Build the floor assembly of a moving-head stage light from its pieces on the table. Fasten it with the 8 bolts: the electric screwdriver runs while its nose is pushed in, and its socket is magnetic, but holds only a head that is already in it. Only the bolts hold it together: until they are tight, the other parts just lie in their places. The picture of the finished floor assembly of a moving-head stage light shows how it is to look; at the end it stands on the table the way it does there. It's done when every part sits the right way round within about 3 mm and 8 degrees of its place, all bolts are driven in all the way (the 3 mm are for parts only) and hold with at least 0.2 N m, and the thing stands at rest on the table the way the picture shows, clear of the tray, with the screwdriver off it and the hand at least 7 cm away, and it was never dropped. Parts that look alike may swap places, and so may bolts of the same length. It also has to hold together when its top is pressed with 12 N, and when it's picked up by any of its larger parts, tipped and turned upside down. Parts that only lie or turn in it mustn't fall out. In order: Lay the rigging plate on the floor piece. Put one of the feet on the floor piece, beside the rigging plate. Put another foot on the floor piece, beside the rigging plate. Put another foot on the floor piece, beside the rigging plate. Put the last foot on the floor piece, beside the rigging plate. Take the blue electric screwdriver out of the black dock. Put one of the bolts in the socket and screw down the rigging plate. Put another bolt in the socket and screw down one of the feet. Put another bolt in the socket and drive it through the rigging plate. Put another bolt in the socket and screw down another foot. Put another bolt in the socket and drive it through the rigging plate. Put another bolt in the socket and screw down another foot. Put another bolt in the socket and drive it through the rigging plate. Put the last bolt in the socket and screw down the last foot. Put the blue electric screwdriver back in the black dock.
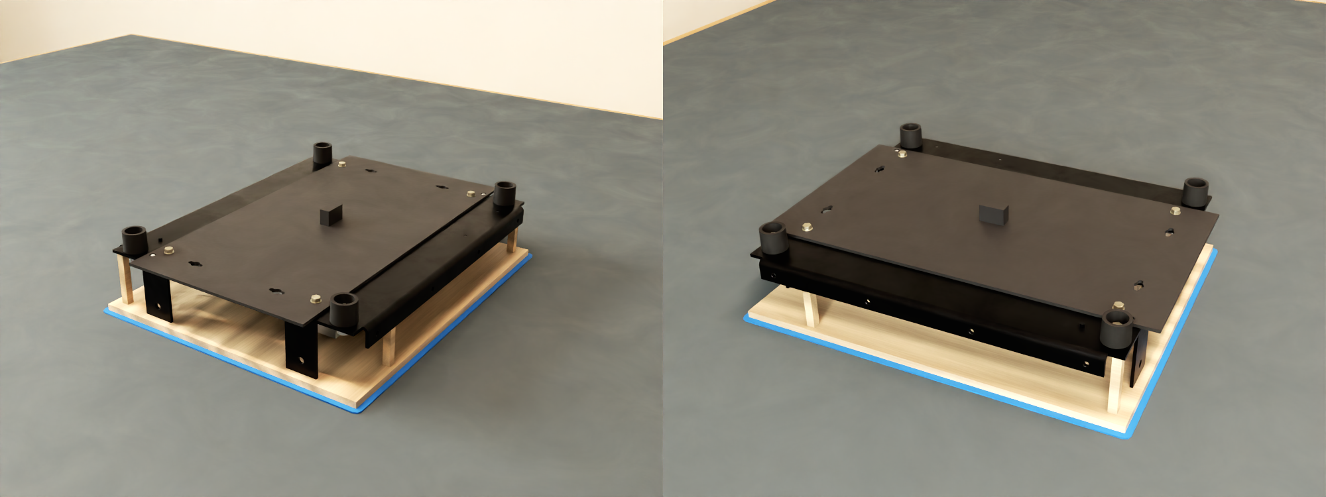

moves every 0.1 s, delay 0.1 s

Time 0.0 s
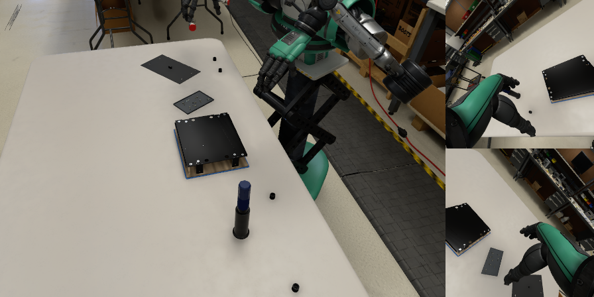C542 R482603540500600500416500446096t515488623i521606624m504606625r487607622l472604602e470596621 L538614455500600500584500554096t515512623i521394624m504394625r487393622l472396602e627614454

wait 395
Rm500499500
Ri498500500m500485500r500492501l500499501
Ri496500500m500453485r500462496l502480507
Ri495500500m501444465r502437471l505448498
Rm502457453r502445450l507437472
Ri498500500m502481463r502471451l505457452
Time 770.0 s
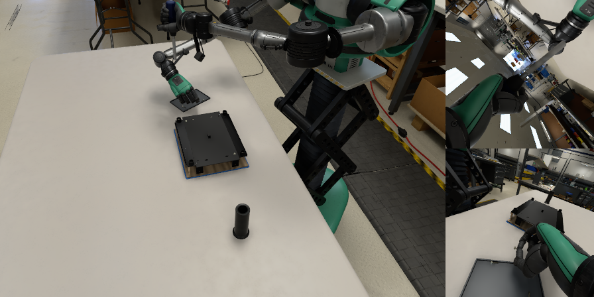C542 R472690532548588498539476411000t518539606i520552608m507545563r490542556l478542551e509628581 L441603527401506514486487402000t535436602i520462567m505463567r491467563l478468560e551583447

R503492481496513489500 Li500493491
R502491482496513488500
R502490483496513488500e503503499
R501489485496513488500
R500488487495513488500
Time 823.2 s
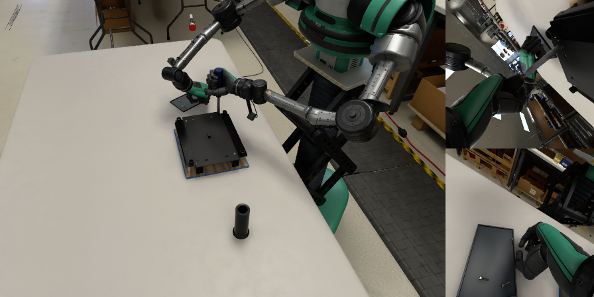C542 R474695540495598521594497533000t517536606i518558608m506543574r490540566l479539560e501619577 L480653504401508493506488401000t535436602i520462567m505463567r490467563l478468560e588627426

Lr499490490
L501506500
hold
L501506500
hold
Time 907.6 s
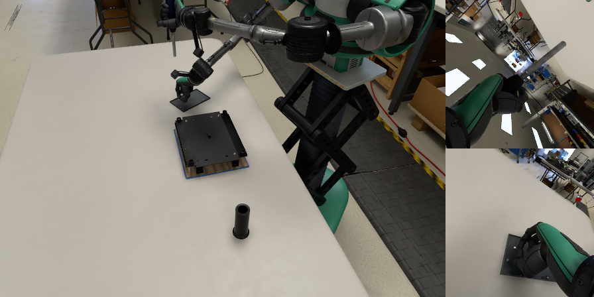C542 R457693539483598486447503585000t518540605i520552608m507545563r490543556l478542551e525637596 L441602528401506514485487402000t535436602i520462567m505463567r490467563l478468560e550582447

R512495485492491497500
R513495484491490497500
R514495484490490496500
R514496484488489496500
R514496483487489496500e504494515
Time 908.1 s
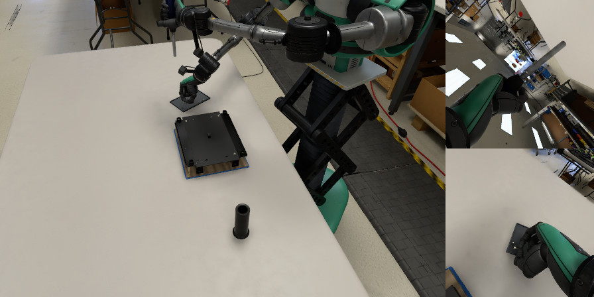C542 R463691531491595470436518574000t518540605i520552608m507545563r490543556l478542551e528636601 L441602528401506514485487402000t535436602i520462567m505463567r491467563l478468560e550582447

R514495482487489495500t501504498
R513494483487489495500
R512492484486489496500
R511491485485490496500
R511490485485491496500 Ll500492488
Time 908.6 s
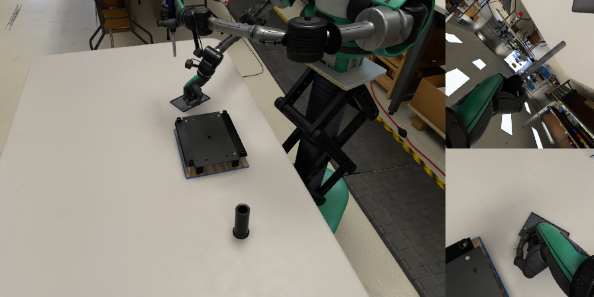C542 R471687521508584446424541551000t518540605i520552608m507545563r490543556l478542551e530634608 L441602528401506514485487402000t535436602i520462567m505463567r491467563l478468560e550581447

R509489486485492496500
R508488487484493496500 Li501493492
R507487488483493497500
R507486489483493498500
R506485490483494498500
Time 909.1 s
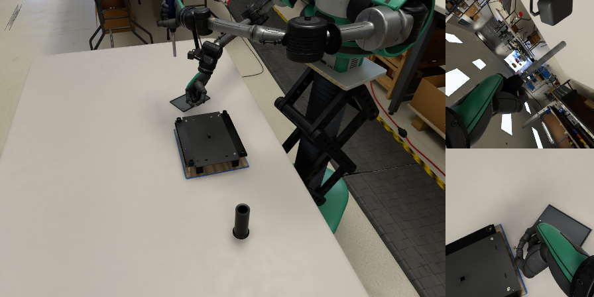C542 R476681514521567429422555530000t518540605i520552607m507545563r490543556l478542551e533631613 L441602528401506514485487402000t535436602i520462567m505463567r491467563l478468560e550582447

R505483490483495499500
R504482491483496500500e505493510
R503482492483497500500
R501481494482497501500
R500482496482498502500
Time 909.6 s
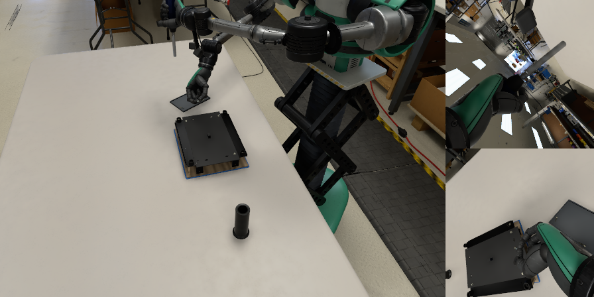C542 R478672508528543414422562505000t518540606i520552607m507545563r490543556l478542551e535628618 L441601528401506514485487402000t535436602i520462567m505463567r491467563l478468560e550581447

R499482498482498503500
R498482499482498504500
R495482501483499505500
R493483503483500506500
R491483505483500506500
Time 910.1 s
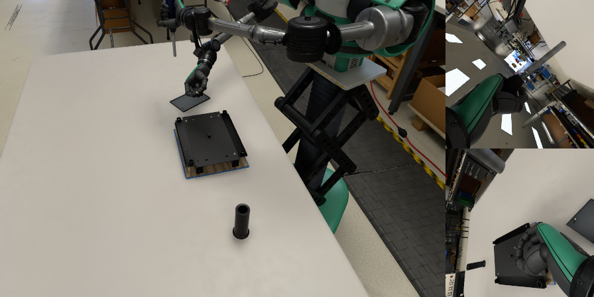C542 R477661507529516406418555484000t518540605i520552607m507545563r490543556l478542551e540629620 L441602528401506514485487402000t535436602i520462567m505463567r491467563l478468560e550581447

R489484508484500507500
R488485510484500508500
R487487512484500509500
R485489513484499509500
R484490515485499509500
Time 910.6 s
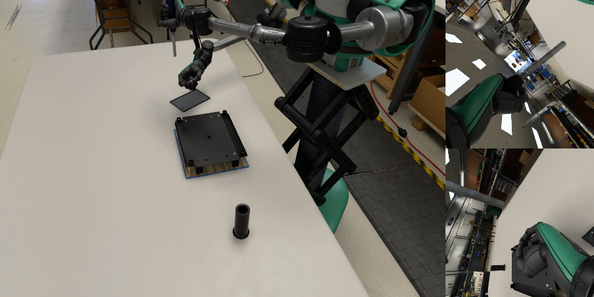C542 R470653512529492405412537470000t518540605i520552607m507545563r490543556l478542551e550642609 L441602528401506514485487402000t535436602i520462567m505463567r491467563l478468560e550581447

R484491515486500509500
R484491515487500509500 Lr499489491
R485491514488499509500
R486491513490499508500
R487491512492500507500
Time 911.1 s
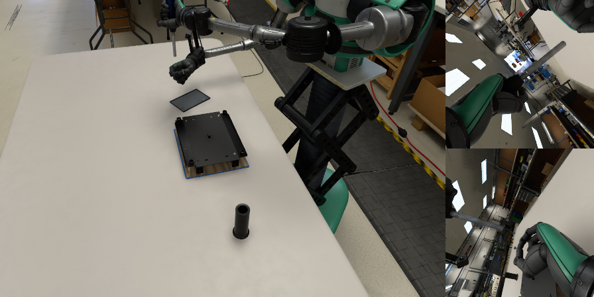C542 R461647521533474409408512463000t518540605i520552607m507545563r490543556l478542551e548647596 L441602528401506514485487402000t535436602i520462567m505463567r491467563l478468560e550581447

R488491511493500506500
R490491509494499504500
R492491506496499503500
R495492504497500502500
R498493501
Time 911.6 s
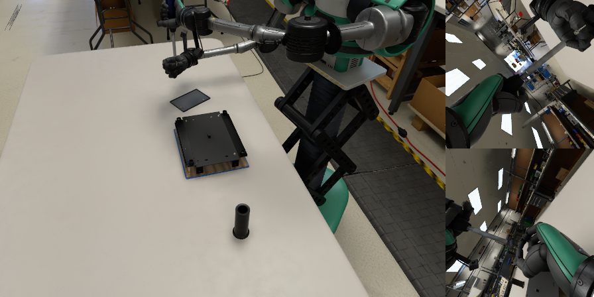C542 R457643525536468412408503461000t518540605i520552607m507545563r490543556l478542551e543648592 L441602528401506514485487402000t535436602i520462567m505463567r491467563l478468560e550581447

R500495500 Lr499490490l499492488
hold
R501499500
hold
Ll500493488
hold
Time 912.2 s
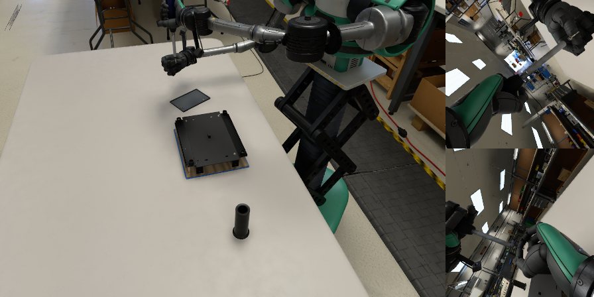C542 R456641525536467413408502461000t518540605i520552607m507545563r490543556l478542551e543648592 L441602528401506514485487402000t535436602i520462567m505463567r490467562l478468560e550581447

hold
hold
R500499500 Ll501492488
hold
hold
hold
hold
Ll499490487
hold
hold
hold
hold
hold
Li500493492
hold
hold
hold
hold
hold
Li501493492
hold
hold
hold
Ll500490487
Lr498490490
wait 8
Rt500504497 Lr499490491
hold
hold
hold
hold
Ri500497499 Ll499491487
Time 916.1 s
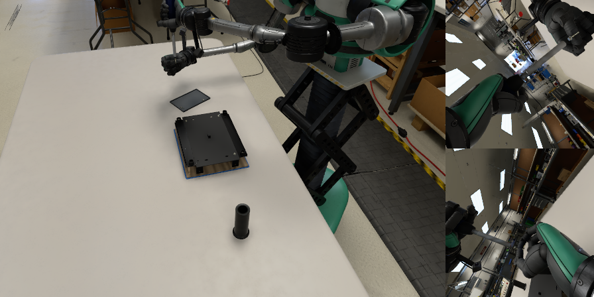C542 R456641525536467413408502461000t518540605i520552607m507545563r490543556l478542551e543647592 L441602528401506514485487402000t535436602i520462567m505463567r491467563l478468560e550581447

hold
hold
hold
hold
hold
L501499500500502499500
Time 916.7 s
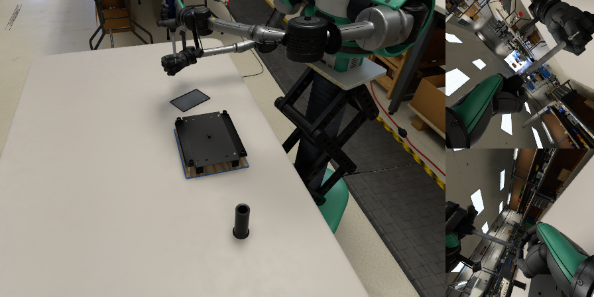C542 R456641525536467413408502461000t518540605i519552608m507545563r490543556l478542551e543647592 L441602529401506515485487402000t535436602i520462567m505463567r491467563l478468560e550581447

R500499500 L501499501500506499500
R500498500500499501500 L500499503500509499500l500490487
R500497500 L500499504500510500500
R500498501 L501499504500509500500
Lr499490490
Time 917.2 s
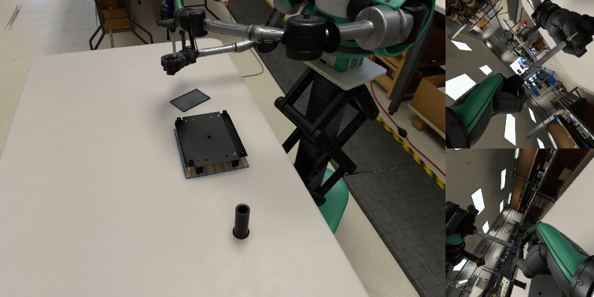C542 R456641525537468413408501461000t518540605i519552608m507545563r490543556l478542551e543647592 L441602531404506529471487405000t535436602i520462567m505463567r491467563l478468560e550581449

hold
R501499500
Li501493492
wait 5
Lm500491491
hold
hold
hold
hold
Lr499489491
hold
hold
Ri501497498
Rt501504498 Lm500491492
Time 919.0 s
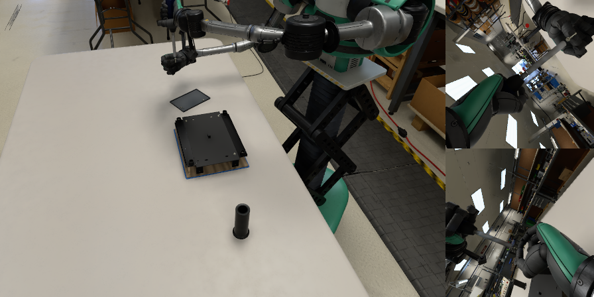C542 R456641525537468413408501461000t518540605i519552607m507545563r490543556l478542551e543647593 L441602531404506529471487405000t535436602i520462567m506463567r491467563l478468560e550581449

hold
hold
hold
hold
hold
Lr499490490
Ll499491487
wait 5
R500498500
R500497500
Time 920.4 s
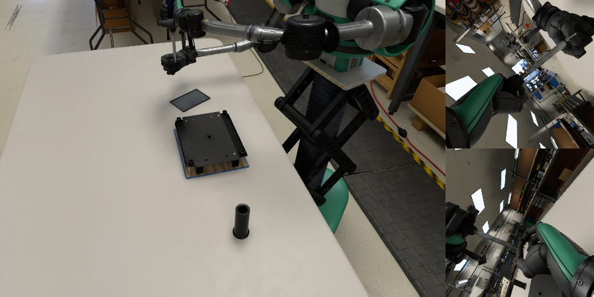C542 R456640525537468413408501461000t518540605i520552607m507545563r490543556l478542551e543647593 L441602531404506529471487405000t535436602i520462567m506463567r491467563l478468560e550581449

R500496500 Lm499491492l500490487
R500497500500501500500
R500498500
hold
hold
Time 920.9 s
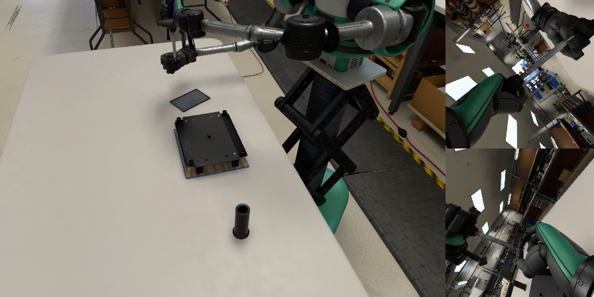C542 R456639525536468413408501461000t518540605i520552607m507545563r490543556l478542551e543647593 L441602531404506529471487405000t535436602i520462567m505463567r491467563l478468560e550581449

hold
hold
R501499500
hold
Lm500491492
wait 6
Li500493492r498490491
hold
Rt502504498
hold
hold
Lm500491491
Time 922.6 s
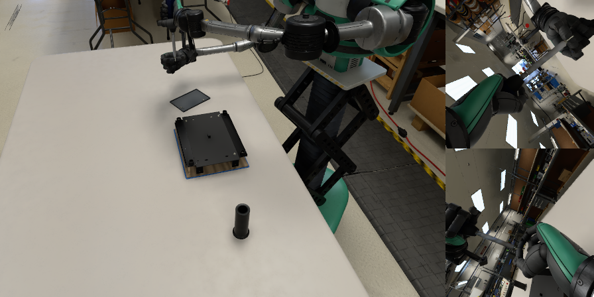C542 R456639525536468413408501461000t519540605i520552607m507545563r490543556l478542551e543647593 L441602531404506529471487405000t535436602i520462567m505463567r490467563l478468560e550581449

Li501493492
hold
Lr499490490
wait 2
R500498499 Ll499491487
R500497499
R500497499500498500500
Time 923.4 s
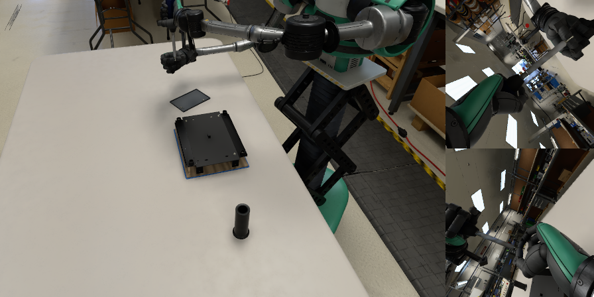C542 R456639525536468413408501461000t519540605i520552607m507545563r490543556l478542551e543647593 L441601531404506529471487405000t535436602i520462567m505463567r490467562l478468560e550581449

R501498500500496500500
R500498500500493500500t500505497e487495505 Lm500491492
R499499500500491500500i500497499
R499499500500488500500
R500500499501486500500 Ll500490487
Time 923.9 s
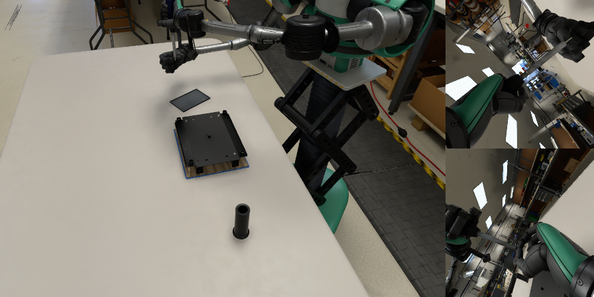C542 R456638525548467418414501449000t518540606i519552608m507545563r490543556l478542551e536645594 L441602531404506529470487405000t535436602i520462567m506463567r490467562l478468560e550581449

R500500499501487500500
R500499499500489500500 Lr499489491
R500499500500491500500
R500499500500494500500
R500500500500497500500 L500499501500500499500
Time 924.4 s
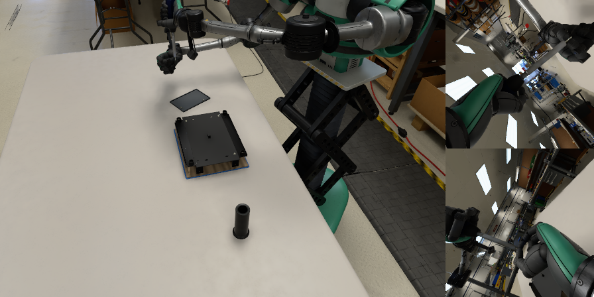C542 R457638525562467429425502434000t518540606i519552608m507545563r490543556l478542551e527641591 L441602530404506529470487405000t535436602i520462567m506463567r491467563l478468560e550581449

hold
R501501499
R501502499
Lr499490490
hold
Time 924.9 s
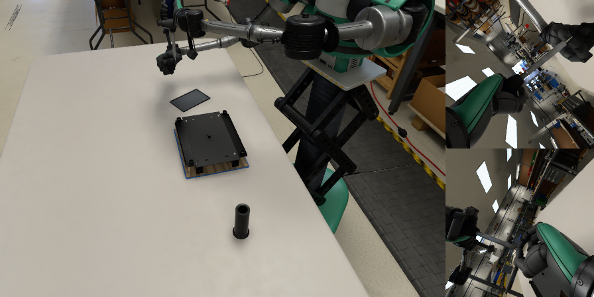C542 R457639525562468429425502434000t518540606i519552608m507545563r490543556l478542551e526641590 L441602531405506529470487405000t535436602i520462567m506463567r491467563l478468560e549581450

R501500500
hold
hold
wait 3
Li501493492
hold
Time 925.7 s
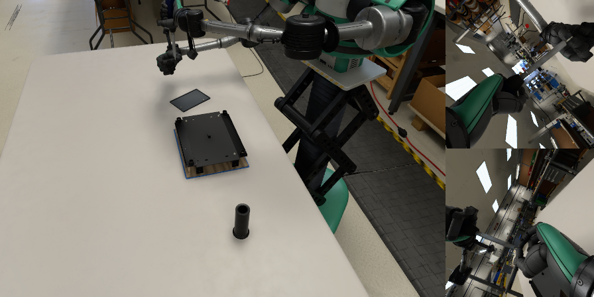C542 R457639525562468429425502434000t518540606i519552608m507545563r490543556l478542551e526641590 L441602531405506529470487405000t535436602i520462567m506463567r491467563l478468560e549581450

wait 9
Ri501496498
hold
hold
L501499500
hold
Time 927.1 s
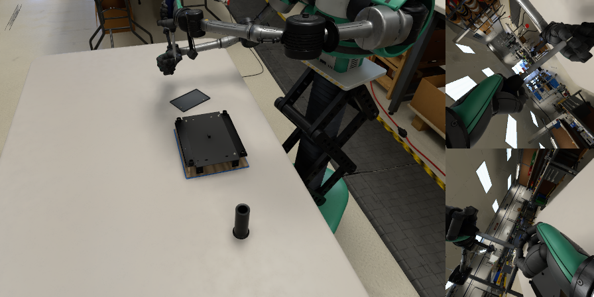C542 R457639525562468429425502434000t518540606i520552608m507545563r490543556l478542551e526641590 L441602531405506529470487405000t535436602i520462567m506463567r491467563l478468560e549581450

hold
hold
hold
hold
hold
Lm499491492
hold
hold
hold
hold
hold
Lm500491492
hold
hold
hold
hold
hold
Rt500504498
hold
hold
hold
hold
hold
Ll499491487
hold
hold
hold
Lr498490491
Lm500491492
hold
Ll500490487
hold
hold
Lr499490491
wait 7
Lr499490491
hold
hold
hold
hold
Li500493493
hold
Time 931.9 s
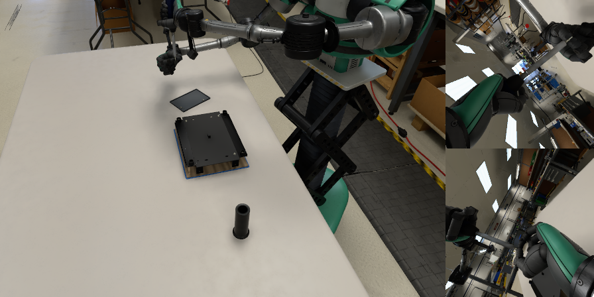C542 R457639525562468429425502434000t518540606i520552608m507545563r490543556l478542551e526641590 L441602531405506529470487405000t535436602i520462567m505463567r491467563l478468560e549581450

hold
Lm500491491
Lr499490490
Li501493492
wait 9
Lm500491492
hold
hold
hold
hold
hold
hold
Ri500496497
hold
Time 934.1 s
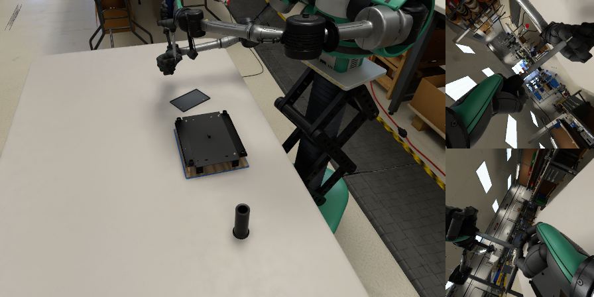C542 R457639525562468429425502434000t518539606i519552608m507545563r490543556l478542551e526641590 L441602531405506529470487405000t535436602i520462567m506463567r491467563l478468560e549581450

hold
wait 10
Lm499491492
hold
Li501494492
hold
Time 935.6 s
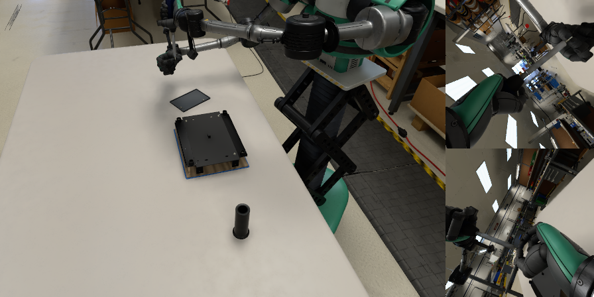C542 R457639525562468429425502434000t518540606i519552608m507545563r490543556l478542551e526641590 L441602531405506529470487405000t535436602i520462567m505463567r491467563l478468560e549581450

hold
hold
hold
hold
Lm500491492
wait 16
Lm500491491
Li500493492
hold
Lr499489491
Ri501497498
Rt500501499i500499499 Lm500491492
Rt500499500i500501500 Ll499491487
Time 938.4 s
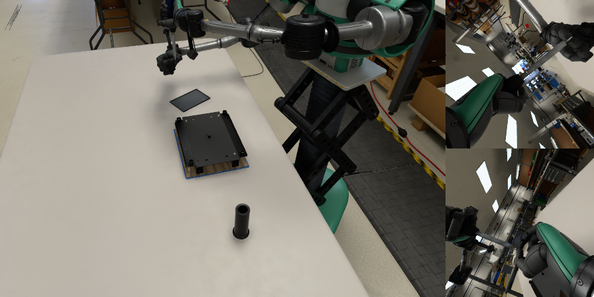C542 R457639525562468429425502434000t518539606i519552608m507545563r490543556l478542551e526641590 L441602531405506529470487405000t535436602i520462567m506463567r491467563l478468560e549581450

Rt500498500 Li501493492
Rt500498500i500502500
Rt500497500i500503500
Rt500496500i499505500
Ri499505500m500500501r500500501l500500501
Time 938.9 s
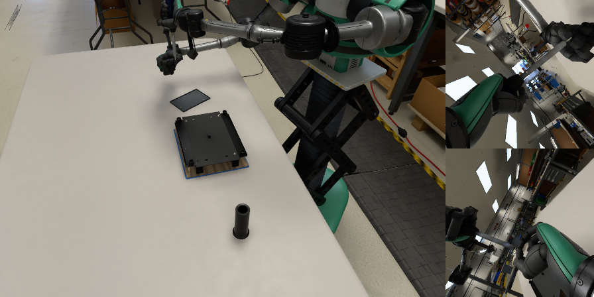C542 R457639525562468429425502434000t518535605i519557608m507545563r490543556l478542551e526641590 L441602531405506529470487405000t535436602i520462567m506463567r491467563l478468560e549581450

Rt500499500i499504500m500499505r500499504l500499503
Rt500500501m500498507r501497505l501497504
R501500500501499501500m500499507r500498506l500499504 L501499499r499490490l500490487
R501504500501499502500m500500503l500499502 L504500498
R501510499501499504500m500500502l500500502 L508502497500499500500
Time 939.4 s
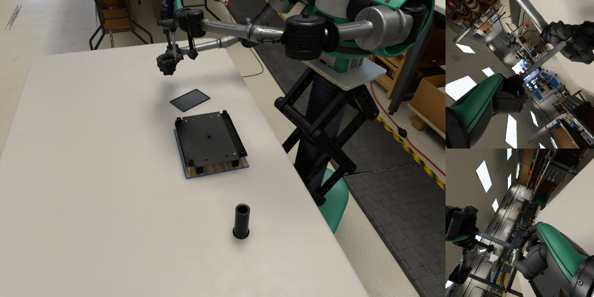C542 R457640525563469429426501433002t518535606i518560608m507543570r490540562l478540555e526640590 L442602530404506529471487405000t535436602i520462567m506463567r491467563l478468560e550581449

R502517497503499509500m500500502r500500502 L516509492500498500500
R503521495506497516500r500500502l501500502 L524518488500496499500
R503522495508496522500m500500502r500500502 L532525484500494499500
R502522495509495525500m500501502r500500502l501500503 L537530483500492499500
R500522498510495527500r500500502l500500502 L538533481500491500500
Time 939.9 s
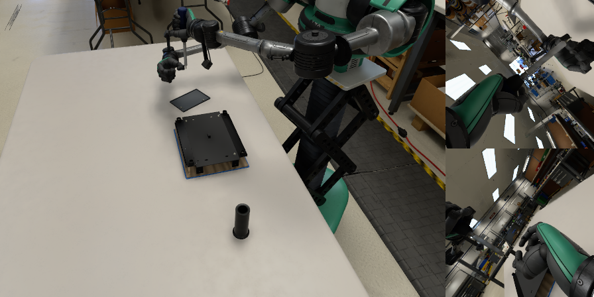C542 R458651523572496431431487429001t518535606i518560608m507543573r490540565l479539558e519637586 L454612524402506520479487403000t535436602i520462567m506463567r491467563l478468560e557590435

R499521500511494528500 L537534480500490500500
R499519501512493528500 L537534480500489500500
R499517501512493527500 L537533480500489499500
R499516501512492527500 L538533481500490499500
R499516501512492527500 L537534483500491500500e538538491
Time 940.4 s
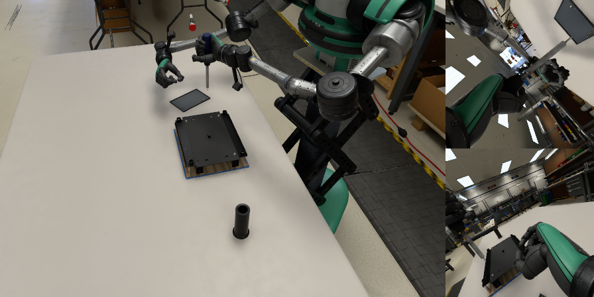C542 R457665524569549446454472416002t518535606i518560608m507544574r490540566l478539559e513631585 L476631512400506501499488401000t535436602i520462567m506463567r491467563l478468560e575611424

R500517501512491526500 L533533486500493500500r498490491
R499517501511490526500 L527529489500495500500
R498517501511489526500 L518523493500497499500
R498518502511488526500 L510517497
R498519503510488525500e501497510 L503509499500499500500
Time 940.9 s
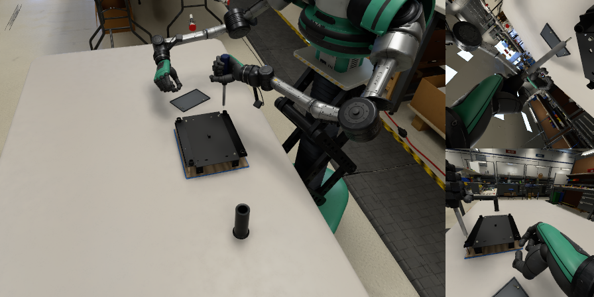C542 R456675526545584471485475404002t518535606i518560608m507544574r490540566l478539559e512630588 L486644507400506494505488401000t535436602i520462567m506463567r490467563l478468560e589625423

R498519504510488525500 L501504500
R497520507510487525500
R496521509509487525500
R494523509507488523500
R495524508506490519500
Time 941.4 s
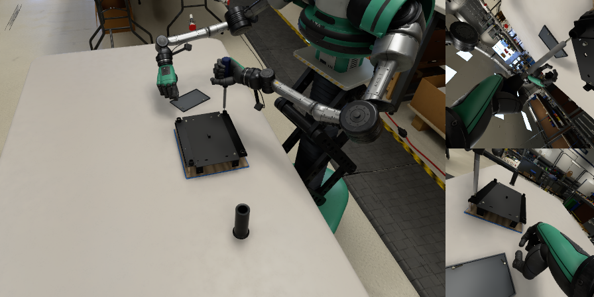C542 R452687531509599491515490402002t518535606i518560608m507544574r490540566l478539559e514630593 L486644507400506493506487401000t535436602i520462567m506463567r490467563l478468560e590626424

R497521506504493512500 Lr499490490
R499516503502497506500
R500509501501499502500
hold
hold
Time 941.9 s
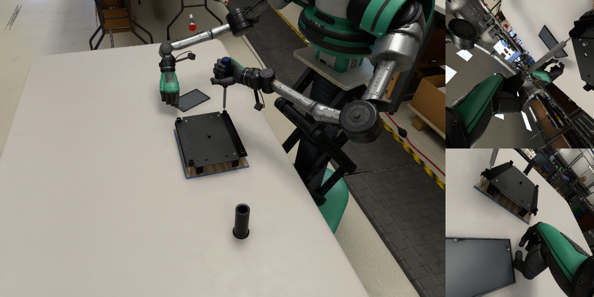C542 R451693532501600494520494402002t518535606i518560608m507544574r490540566l478539559e515631593 L486644507400506493506487401000t535436602i520462567m506463567r491467562l478468560e590626424

hold
hold
hold
hold
Lm499491492
Li501493492
hold
hold
hold
hold
Lm500491492
Lr499489491
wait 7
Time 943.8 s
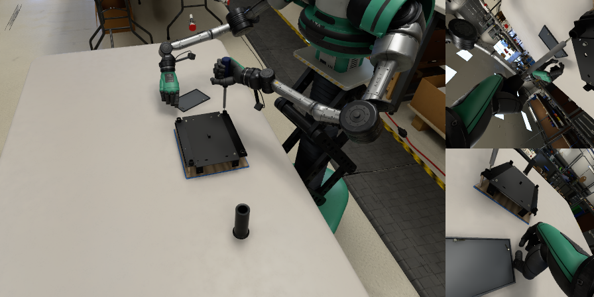C542 R451693532501600494520494402002t518535606i518560608m507544574r490540566l478539559e515631593 L486644507400506493506487401000t535436602i520462567m505463567r491467563l478468560e590626424

hold
hold
Lr499490490l499491487
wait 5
Lm500491492
hold
hold
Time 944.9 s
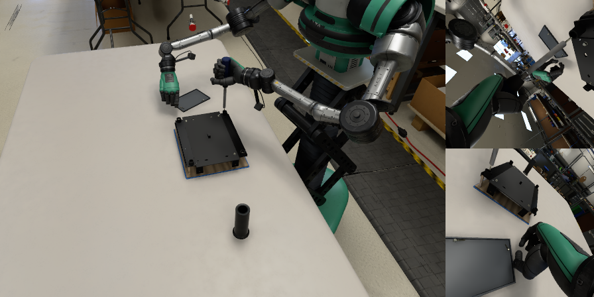C542 R451693532501600494520494402002t518535606i518560608m507544574r490540566l478539559e515631593 L486644507400506493506487401000t535436602i520462567m505463567r491467563l478468560e590626424

Ll500490487
hold
hold
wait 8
Lm500491491
hold
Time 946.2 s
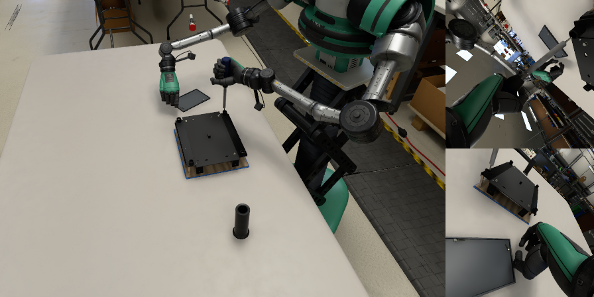C542 R451693532501600494520494402002t518535606i518560608m507544574r490540566l478539559e515631593 L486644507400506493506487401000t535436602i520462567m506463567r491467562l478468560e590626424

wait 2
L501500500
L502501500
L502503500
L501505500m500491492
L501505500
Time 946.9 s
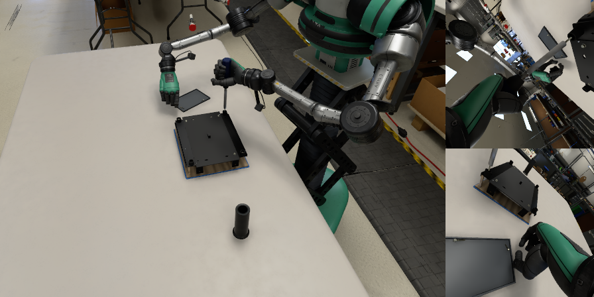C542 R451693532501600494520494402002t518535606i518560608m507544574r490540566l478539559e515631593 L486646507400506494506487401000t535436602i520462567m506463567r491467563l478468560e591627424

L501503500
hold
L500500500
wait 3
Lr498490491
hold
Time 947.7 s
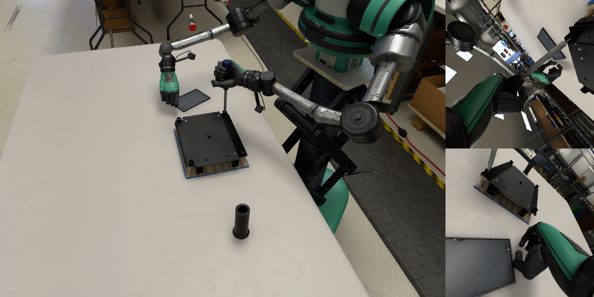C542 R451693532501600494520494402002t518535606i518560608m507544574r490540566l478539559e515631593 L487647507400506493506487401000t535436602i520462567m506463567r490467563l478468560e592628425

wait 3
Li500493493
hold
hold
Lr499490491
Li501493492m499491492
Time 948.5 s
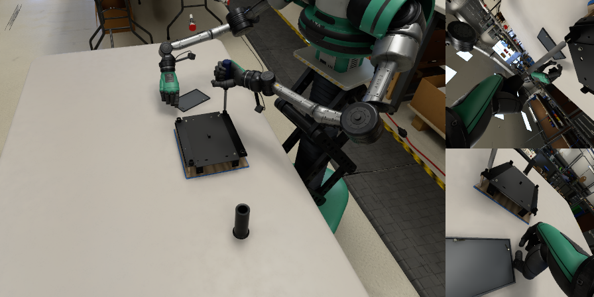C542 R451693532501600494520494402002t518535606i518560608m507544574r490540566l478539559e515631593 L487646507400506493506487401000t535436602i520461567m506463567r490467563l478468560e591628425

hold
hold
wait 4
L500500500
L501501499r499490490
L501502499m500491491
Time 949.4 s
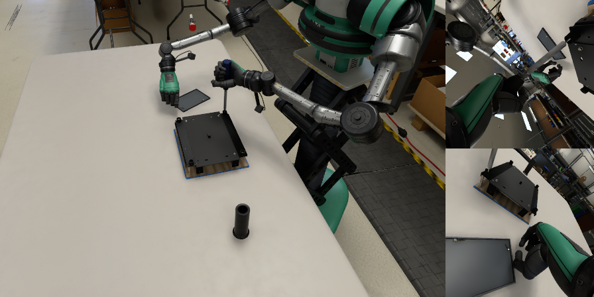C542 R451693532501600494520494402002t518535606i518560608m507544574r490540566l478539559e515631593 L487647507400506493506487401000t535436602i520461567m505463567r490467563l478468560e592628425

L500502500
hold
L500502500
L500499500
hold
